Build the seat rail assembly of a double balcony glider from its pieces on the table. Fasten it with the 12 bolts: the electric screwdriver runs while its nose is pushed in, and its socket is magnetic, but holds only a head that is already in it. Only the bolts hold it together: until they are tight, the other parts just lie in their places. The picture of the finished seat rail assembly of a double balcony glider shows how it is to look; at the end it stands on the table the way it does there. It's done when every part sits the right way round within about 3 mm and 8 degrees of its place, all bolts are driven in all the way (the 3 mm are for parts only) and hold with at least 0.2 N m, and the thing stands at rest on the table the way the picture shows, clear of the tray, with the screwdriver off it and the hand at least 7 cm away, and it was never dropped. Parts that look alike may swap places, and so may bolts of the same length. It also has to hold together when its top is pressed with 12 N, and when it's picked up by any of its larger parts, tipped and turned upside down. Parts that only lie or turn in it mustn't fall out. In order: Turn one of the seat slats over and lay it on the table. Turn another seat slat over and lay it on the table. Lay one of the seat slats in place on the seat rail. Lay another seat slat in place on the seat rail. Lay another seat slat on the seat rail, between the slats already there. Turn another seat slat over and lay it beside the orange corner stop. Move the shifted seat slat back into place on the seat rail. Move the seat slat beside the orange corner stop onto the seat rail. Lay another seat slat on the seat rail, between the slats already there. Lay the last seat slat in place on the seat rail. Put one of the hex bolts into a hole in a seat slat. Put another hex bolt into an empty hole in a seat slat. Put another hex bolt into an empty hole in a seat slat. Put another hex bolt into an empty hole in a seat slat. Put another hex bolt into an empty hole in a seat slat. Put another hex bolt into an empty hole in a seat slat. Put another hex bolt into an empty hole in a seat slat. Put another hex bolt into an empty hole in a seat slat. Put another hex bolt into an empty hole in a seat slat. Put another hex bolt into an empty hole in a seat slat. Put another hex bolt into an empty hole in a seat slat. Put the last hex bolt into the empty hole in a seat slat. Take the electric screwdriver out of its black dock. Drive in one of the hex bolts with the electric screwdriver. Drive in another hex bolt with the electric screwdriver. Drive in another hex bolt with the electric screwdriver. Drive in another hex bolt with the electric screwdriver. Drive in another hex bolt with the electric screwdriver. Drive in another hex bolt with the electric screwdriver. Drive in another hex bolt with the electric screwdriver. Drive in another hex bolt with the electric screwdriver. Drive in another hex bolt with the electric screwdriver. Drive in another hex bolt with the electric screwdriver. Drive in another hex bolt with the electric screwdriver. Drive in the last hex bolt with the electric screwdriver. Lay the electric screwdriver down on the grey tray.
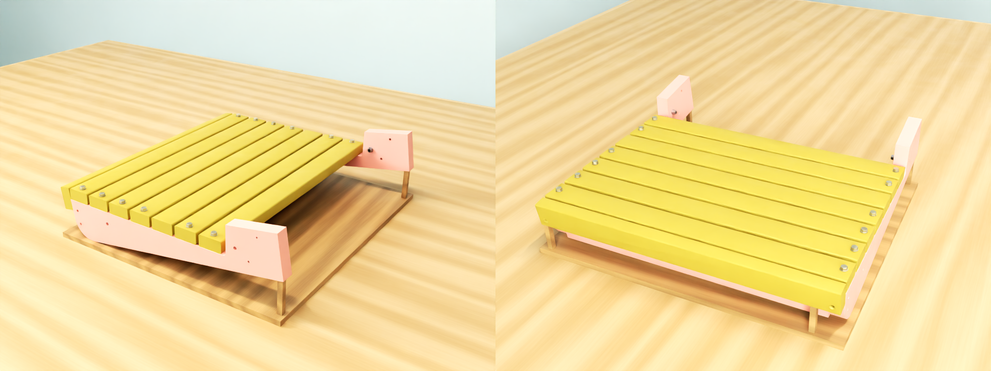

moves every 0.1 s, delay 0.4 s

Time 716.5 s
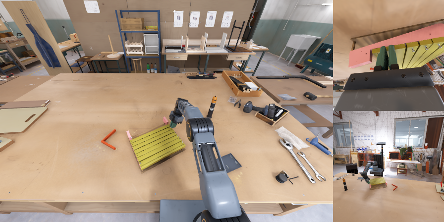C540 R515671405471594481549497413006e538598334

R500502500
R500501500
hold
hold
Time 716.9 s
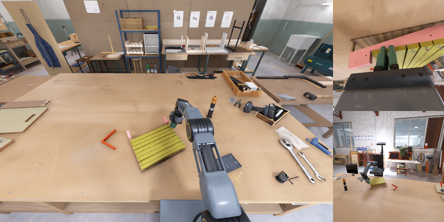C540 R515673405471594481549497413006e538599334

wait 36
R500500500501500500515
R500500500501500500505
hold
hold
hold
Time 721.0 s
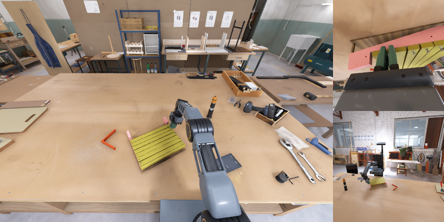C540 R515673405471594481549498413006e538599334

R501497500
R501493499499501501506
R504489496497505501500
R508487492495510502500
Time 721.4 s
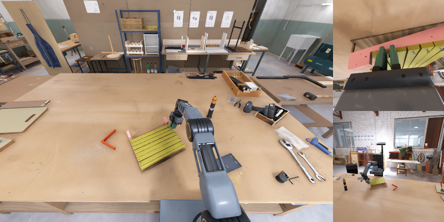C540 R515673405471594482549498413011e538598334

R512489487493516503500
R514493485490522504500
R515497484488525505500
R515499484487526505500
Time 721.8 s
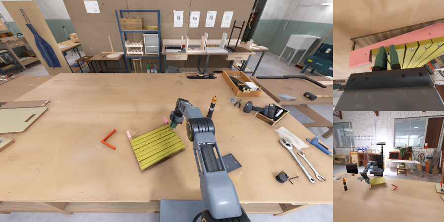C540 R517670404469593481544496410011e540594333

R516499483487526505500
R516498483487526505500
R516498484486526505500
R515499484486526505500
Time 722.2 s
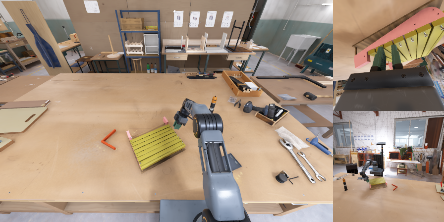C540 R522667399459589480517486403017e544588331

R516500484486525505500
R517500484485525505500
R517501484485525506500
R516501485485525506500
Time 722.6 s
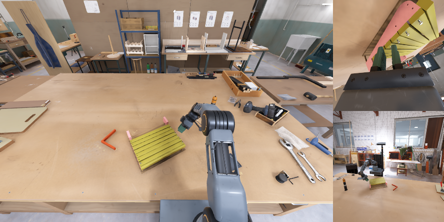C540 R529667391444581482481466408017e551582328

R516500486485525506500
R516500486485525507500
R517502485485524507500
R517502485485524507500
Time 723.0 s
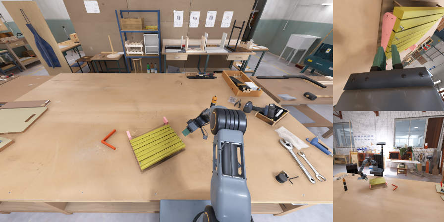C540 R536667383431572491450443435017e559576323

R517502485484525508500
R517502485484525508500
R518502485484524509500
R518502484484524510500
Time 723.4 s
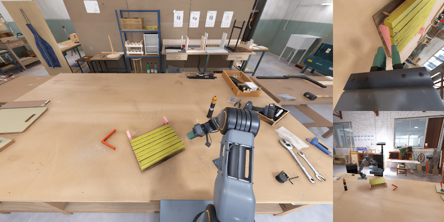C540 R543667378424564501439428467017e564574320

R518502484484524510500
R518502484484524510500
R518502484484524511500
R518503485485524511500
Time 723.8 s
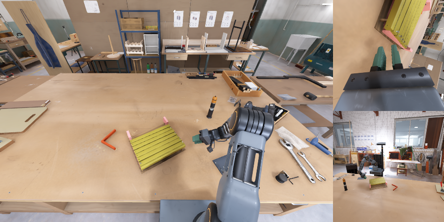C540 R550668371419557517444418508017e570572316

R518503486485523511500
R519503486485522512500
R519503486486522513500
R519503486486523513500
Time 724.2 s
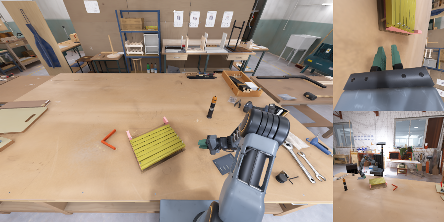C540 R558669364420550534468417546017e576570311

R519503485486522513500
R519503485486522514500
R519504485487522514500
R518505485487522514500
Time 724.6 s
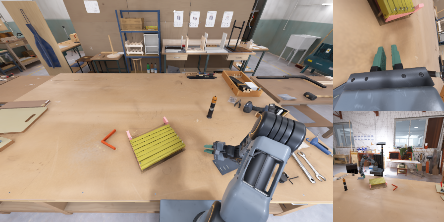C540 R567670357427544552507429570017e584569305

R518505485487522515500
R519505486488522516500
R519505485489522516500
R519505484489522516500
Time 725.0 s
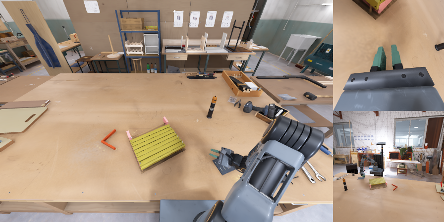C540 R575672350438542566545450574017e589569300

R520508482490521515500
R520510482491519514500
R517512484493514510500
R514513488496508506500
